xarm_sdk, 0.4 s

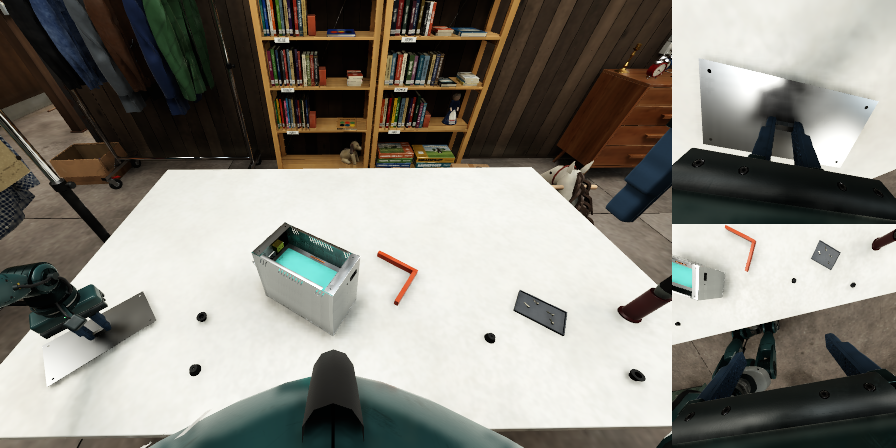R 281 -308 510, 0 0 -100, 0 -100 0, 110. L 403 581 23, 0 1 -100, -68 73 1, 23. Base. Camera 113 0 648, 73 -1 -69, -1 -100 0
right.set_servo_cartesian([281.2, -308.4, 510.1, -179.8, 0.1, -0.1])
right.set_gripper_position(850)
left.set_servo_cartesian([402.8, 581.1, 23.5, 179.6, 0.2, -137.1])
left.set_gripper_position(181)
base.move(0.0, 0.0, 0.0)

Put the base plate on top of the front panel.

right.set_servo_cartesian([281.1, -308.6, 510.1, -179.8, 0.0, -0.1])
left.set_servo_cartesian([411.6, 530.9, 81.0, 179.4, -0.2, -125.8])
left.set_gripper_position(0)
base.move(-0.1, 0.0, 0.0)
